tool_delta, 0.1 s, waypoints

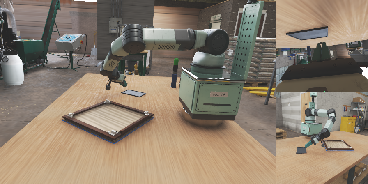R -73 329 1241, 43 59 68, -86 5 51, 6. Camera 396, 2 29 96, 100 -5 0

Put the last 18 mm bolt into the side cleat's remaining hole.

R504493480500507494494
